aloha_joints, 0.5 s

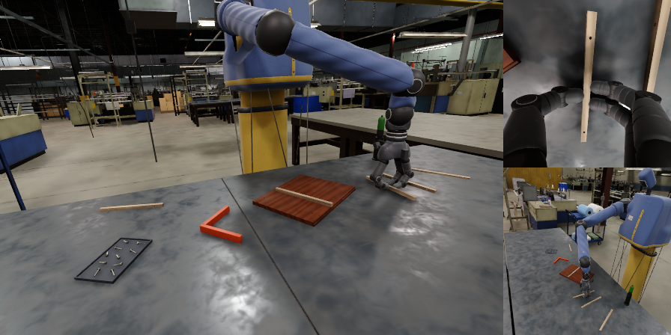R joints 72 3 -106 72 -68 -12 72, 735 141 7, -1 0 -100, 5 100 0, 7, tips 0 -16 158, 15 14 160, -15 14 160. Torso joints 864. Base. Camera 1336 -558 374, -91 28 -31, 31 95 -6
[1.261, 0.059, -1.851, 1.260, -1.195, -0.206, 1.250, 0.05, 0.000, -0.016, 0.158, 0.015, 0.014, 0.160, -0.015, 0.014, 0.160, 0.864, 0.000, 0.000, 0.000]

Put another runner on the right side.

[1.314, 0.182, -1.840, 1.456, -1.229, -0.211, 1.210, 0.00, 0.000, -0.014, 0.157, 0.015, 0.012, 0.159, -0.015, 0.012, 0.158, 0.863, 0.000, 0.000, 0.000]
